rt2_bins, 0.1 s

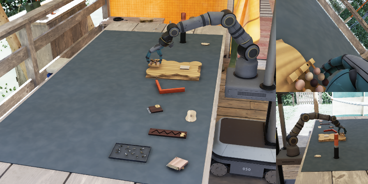R 591 216 48, 0 0 -100, 98 17 0, 51, tips 13 8 105, 20 73 106, 5 70 105. Base. Camera 171 2074 831, 24 -85 -46, -97 -25 -4

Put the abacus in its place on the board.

0 128 128 128 128 128 128 139 128 128 128 128 128 128 128 128 128 128 128 128
